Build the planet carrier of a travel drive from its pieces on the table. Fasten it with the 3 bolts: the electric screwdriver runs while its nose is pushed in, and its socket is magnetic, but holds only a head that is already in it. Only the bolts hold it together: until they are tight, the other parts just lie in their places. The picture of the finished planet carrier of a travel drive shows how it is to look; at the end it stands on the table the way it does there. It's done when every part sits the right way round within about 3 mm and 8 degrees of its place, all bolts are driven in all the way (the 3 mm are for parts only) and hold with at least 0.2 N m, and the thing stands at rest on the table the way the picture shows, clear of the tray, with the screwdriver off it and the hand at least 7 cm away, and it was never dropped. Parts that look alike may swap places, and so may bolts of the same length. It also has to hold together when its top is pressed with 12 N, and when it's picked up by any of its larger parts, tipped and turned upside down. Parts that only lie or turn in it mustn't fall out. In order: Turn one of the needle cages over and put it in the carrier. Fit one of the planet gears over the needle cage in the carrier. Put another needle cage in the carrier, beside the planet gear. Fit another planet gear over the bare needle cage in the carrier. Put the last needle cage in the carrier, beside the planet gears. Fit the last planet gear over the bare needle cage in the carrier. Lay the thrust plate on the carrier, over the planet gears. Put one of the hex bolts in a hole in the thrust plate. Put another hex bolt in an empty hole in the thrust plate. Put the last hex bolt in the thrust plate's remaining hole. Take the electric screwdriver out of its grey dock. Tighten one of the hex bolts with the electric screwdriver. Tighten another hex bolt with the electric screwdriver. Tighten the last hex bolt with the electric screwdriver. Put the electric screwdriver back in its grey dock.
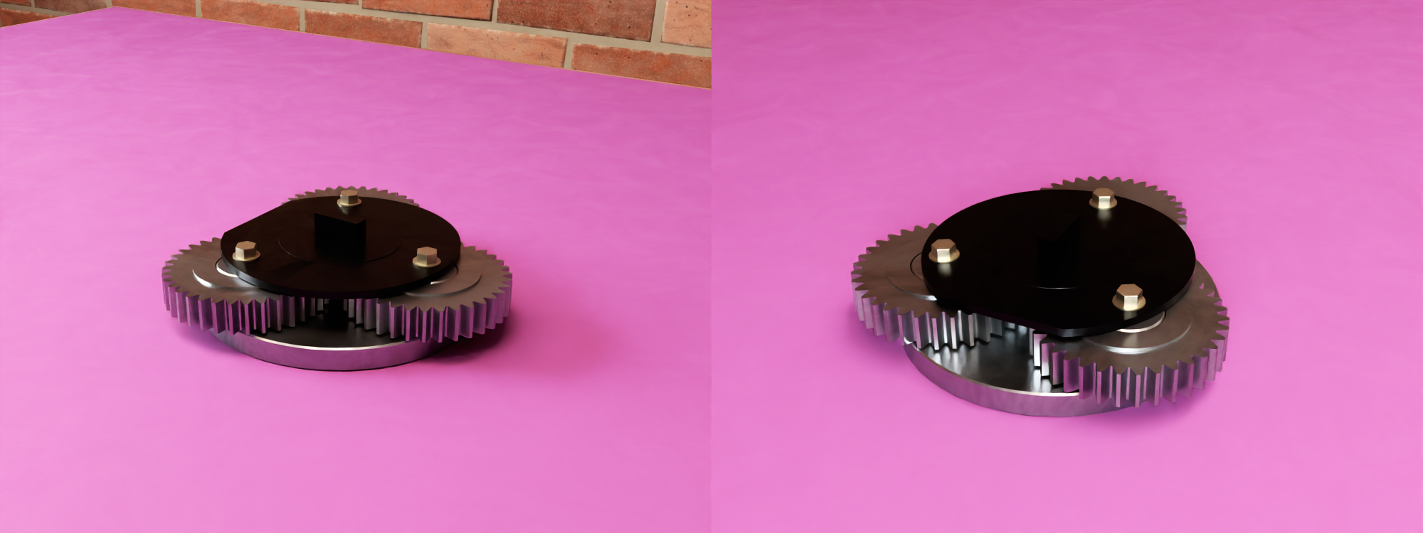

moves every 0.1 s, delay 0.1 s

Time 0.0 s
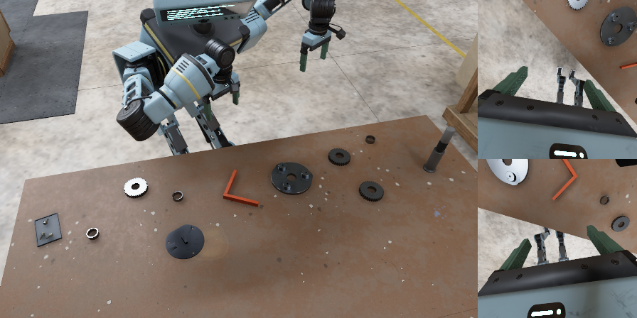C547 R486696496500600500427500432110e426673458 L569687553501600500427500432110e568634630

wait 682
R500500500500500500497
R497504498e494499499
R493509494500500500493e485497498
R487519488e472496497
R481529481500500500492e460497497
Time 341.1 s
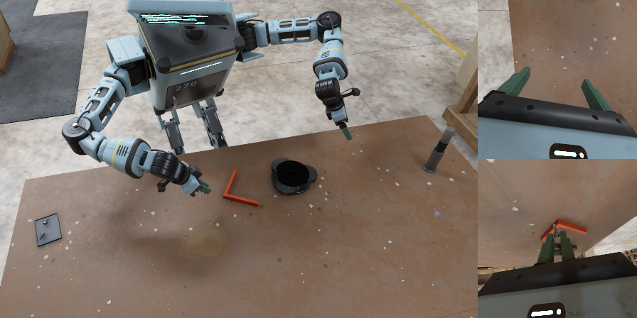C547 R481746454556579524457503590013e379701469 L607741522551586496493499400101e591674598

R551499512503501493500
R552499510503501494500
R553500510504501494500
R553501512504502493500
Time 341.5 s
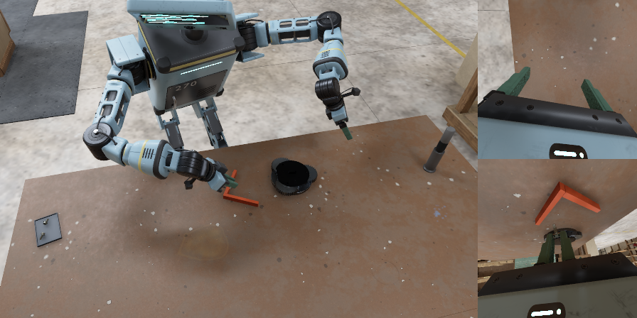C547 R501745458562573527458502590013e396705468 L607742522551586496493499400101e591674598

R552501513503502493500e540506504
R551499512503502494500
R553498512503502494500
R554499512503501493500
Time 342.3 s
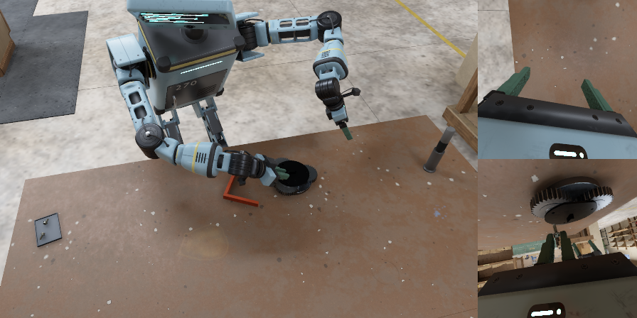C547 R545747468576557532461500592013e432712478 L607742522551586496493499400101e591674598

R502514499
R499507499500500500500
hold
hold
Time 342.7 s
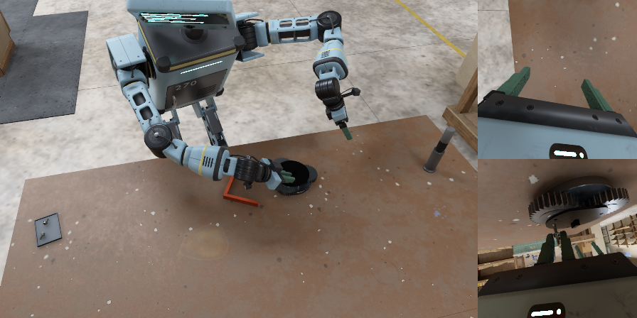C547 R547752468576557531462501592013e434714479 L607742522551586496492499400101e591674598

hold
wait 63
R499501500
R498502501501500500500
R497503502501500501500
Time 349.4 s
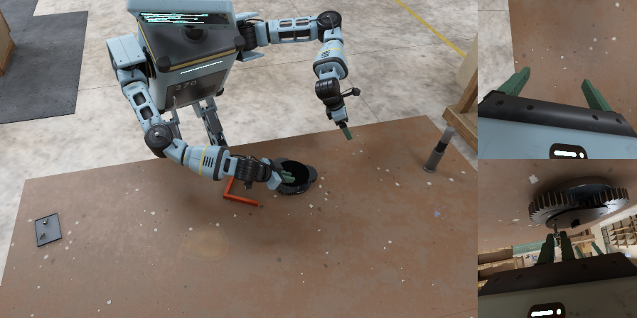C547 R547752468576557531462500592013e433715479 L607742522551586496493499400101e591674598

R498504502501500501500
R499504502
R500503501
R500502500
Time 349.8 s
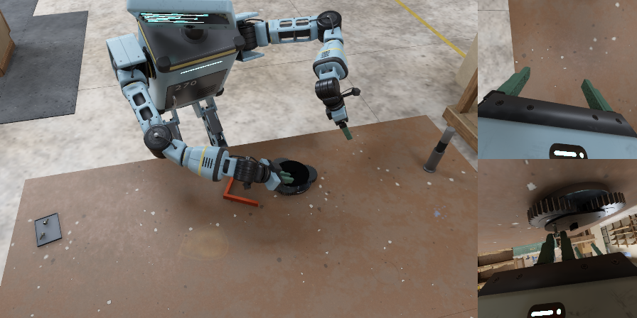C547 R546753469576557532462499592013e433715479 L607742522551586496493499400101e591674598

hold
R501502500
R501502501
R501501501501500499500
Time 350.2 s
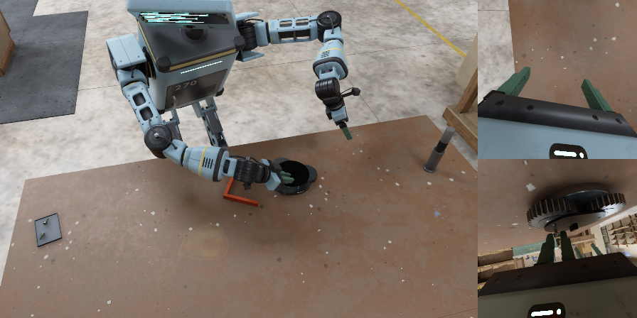C547 R546753469576557532462499592013e433716480 L607742522551586496493499400101e591674598

R501501500502500497500
R500500500503500493500
R499499500504500490500
R498500500505500488500
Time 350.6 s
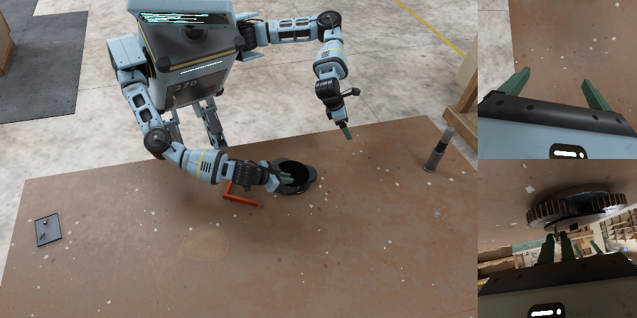C547 R546754469581548534462499592013e431720481 L607742522551586496492499400101e591674598

R498500500506500488500
R498500499506500488500
R498500499505500488500
R498501499504500491500
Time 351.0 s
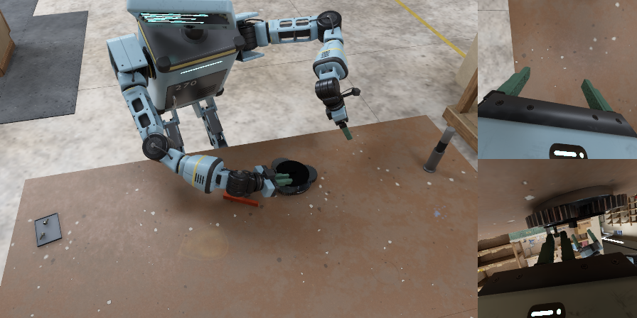C547 R545754469588528538461498592013e429728484 L607742522551586496493499400101e591674598

R498503499502500495500
R499504500
R500505500
R500504500
